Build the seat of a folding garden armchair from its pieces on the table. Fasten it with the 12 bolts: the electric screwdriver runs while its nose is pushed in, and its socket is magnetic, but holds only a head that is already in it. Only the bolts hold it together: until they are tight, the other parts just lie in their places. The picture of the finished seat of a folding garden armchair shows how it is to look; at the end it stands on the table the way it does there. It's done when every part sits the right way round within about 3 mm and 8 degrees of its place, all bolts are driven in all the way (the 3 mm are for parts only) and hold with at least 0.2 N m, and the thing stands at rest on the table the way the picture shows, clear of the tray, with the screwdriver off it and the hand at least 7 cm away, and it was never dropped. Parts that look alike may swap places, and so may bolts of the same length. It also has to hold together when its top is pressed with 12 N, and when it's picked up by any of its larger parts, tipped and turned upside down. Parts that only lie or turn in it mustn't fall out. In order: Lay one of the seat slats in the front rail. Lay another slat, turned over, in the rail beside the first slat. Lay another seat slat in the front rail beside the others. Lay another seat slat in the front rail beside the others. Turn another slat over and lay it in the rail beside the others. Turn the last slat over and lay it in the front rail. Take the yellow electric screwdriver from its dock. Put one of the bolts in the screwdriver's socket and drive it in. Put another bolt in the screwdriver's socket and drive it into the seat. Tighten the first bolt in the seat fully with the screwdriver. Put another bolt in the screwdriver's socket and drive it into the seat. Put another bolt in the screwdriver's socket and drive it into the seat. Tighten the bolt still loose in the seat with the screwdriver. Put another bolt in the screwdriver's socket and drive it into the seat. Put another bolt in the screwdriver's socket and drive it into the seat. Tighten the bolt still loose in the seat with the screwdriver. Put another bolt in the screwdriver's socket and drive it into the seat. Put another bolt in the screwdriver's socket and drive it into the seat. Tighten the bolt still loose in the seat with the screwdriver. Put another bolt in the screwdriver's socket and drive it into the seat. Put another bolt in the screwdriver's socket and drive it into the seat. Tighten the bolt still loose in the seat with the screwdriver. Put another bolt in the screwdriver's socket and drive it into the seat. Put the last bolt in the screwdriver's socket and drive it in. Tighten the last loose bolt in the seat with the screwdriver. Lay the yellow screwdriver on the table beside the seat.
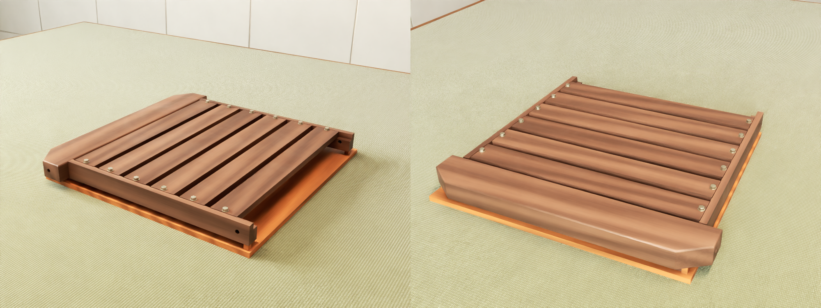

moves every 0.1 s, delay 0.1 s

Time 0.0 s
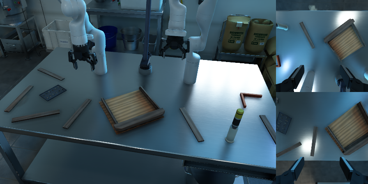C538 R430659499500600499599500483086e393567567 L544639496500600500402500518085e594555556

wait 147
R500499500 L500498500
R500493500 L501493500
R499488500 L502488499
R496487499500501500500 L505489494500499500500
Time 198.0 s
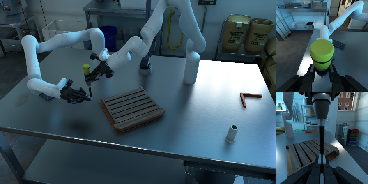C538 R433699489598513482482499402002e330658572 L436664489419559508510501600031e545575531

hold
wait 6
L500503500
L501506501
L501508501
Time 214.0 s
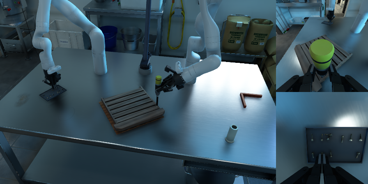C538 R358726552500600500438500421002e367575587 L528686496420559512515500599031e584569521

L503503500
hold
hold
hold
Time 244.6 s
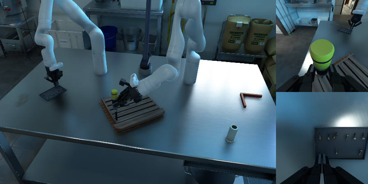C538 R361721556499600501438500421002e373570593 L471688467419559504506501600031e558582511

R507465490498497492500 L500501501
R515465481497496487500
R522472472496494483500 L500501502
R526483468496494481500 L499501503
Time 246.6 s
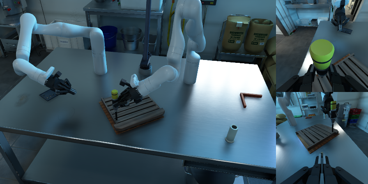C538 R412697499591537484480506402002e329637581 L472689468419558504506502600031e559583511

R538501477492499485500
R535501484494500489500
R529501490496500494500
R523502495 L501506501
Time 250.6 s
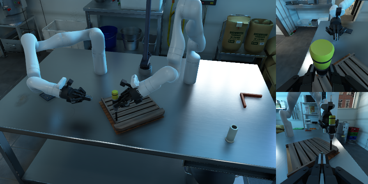C538 R433698489597517482482499402002e330655571 L472689468418558504506502600031e559583510

hold
hold
hold
L502508501
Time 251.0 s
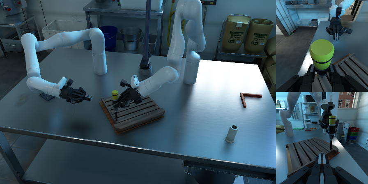C538 R433698489597517482482499402002e330655571 L472690468418557503506502600031e559583510

hold
hold
hold
hold
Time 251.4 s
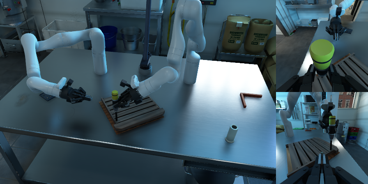C538 R433698489597517482482499402002e330655571 L472690468418557504506502600031e559583510

hold
hold
hold
hold
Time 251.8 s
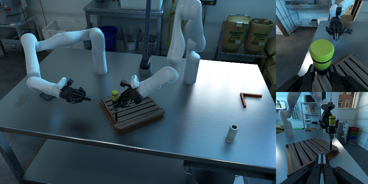C538 R433698489597517482482499402002e330655571 L472690468418557503506502600031e559583510

hold
hold
hold
L502507501
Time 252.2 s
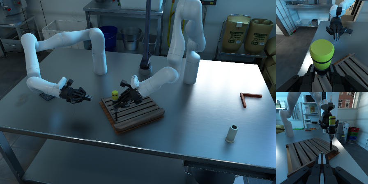C538 R433698489597517482482499402002e330655571 L472690468418557503505502600031e559583510

L502507501
L502503500
L501500500
L500499499
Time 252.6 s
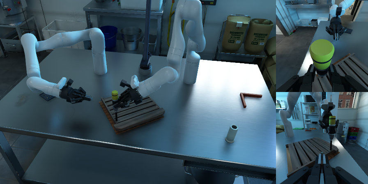C538 R433698489597517482482499402002e330655571 L472689467418558504506501600031e559583510

L500498499
L500498499
L501497499
L501496499
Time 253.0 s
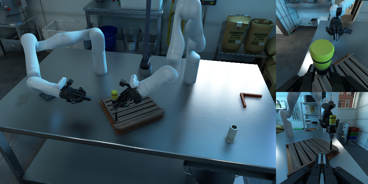C538 R433698489597517482482499402002e330655571 L471689467419558504506501600031e559583510

hold
L501495499
L500495498
L500495499
L500495500
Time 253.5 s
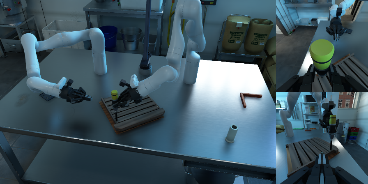C538 R433698489597517482482499402002e330655571 L471689467419559504506500600031e558583511

L500497501
L500499501
L500498500
L501497499
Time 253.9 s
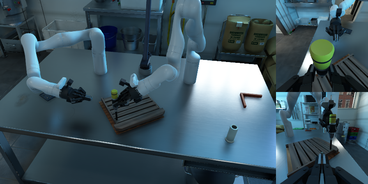C538 R433698489597517482482499402002e330655571 L471688468419559504506500600031e559582511

hold
hold
hold
hold
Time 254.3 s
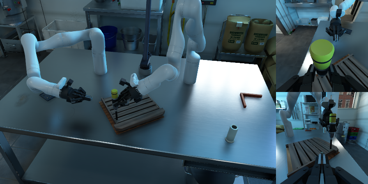C538 R433698489597517482482499402002e330655571 L472687467419559504506500600031e559582512

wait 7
L500498500
L499496501
L499493500
L500491500
L504489500
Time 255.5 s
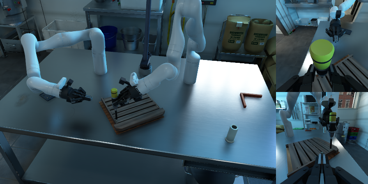C538 R433698489597517482482499402002e330655571 L471685468419559504505500600031e559581513

L509488503500501500500e503493507
L519490508500502500500
L529493515
L539496520500503500500
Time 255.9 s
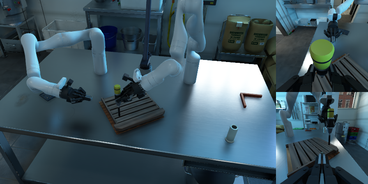C538 R433698489597516482482499402002e330655571 L479681471419559505507501600031e563576516

L545496523501504500500
L548499523501505500500
L549502523501506500500
L547503523501506500500
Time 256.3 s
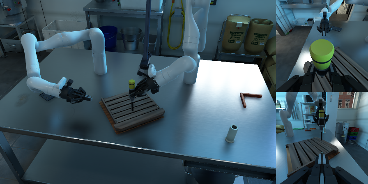C538 R433698489597516482482499402002e330655571 L499681480420559511513500599031e573572519

L543502524500506500500
L544503524500505500500
L546504523501505500500
L542503519501504500500
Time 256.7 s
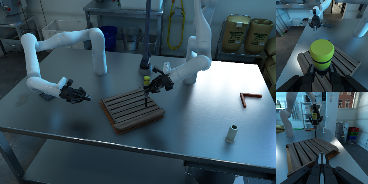C538 R433698489597516482482499402002e330655571 L517682490421559516520501598031e582569521

L533502516501504500500
L523506511
L515510506
L507511504
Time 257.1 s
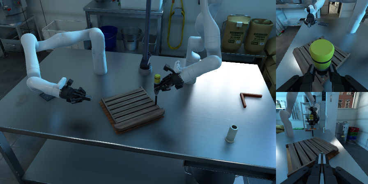C538 R433698489597516482482499402002e330655571 L528685495421559519523500597031e586570520

L502507502500501500500
L500503501
hold
hold
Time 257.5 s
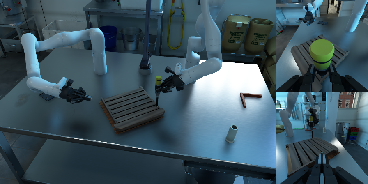C538 R433698489597517482482499402002e330655571 L529687496421559519524500597031e586571518

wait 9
L500500500
L500501500
L500502500
L501502501
L501501501
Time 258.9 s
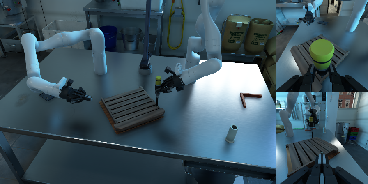C538 R433698489597517482482499402002e330655571 L528687496421559519524500597031e586571517

L501501501
hold
L500501500
L500501500
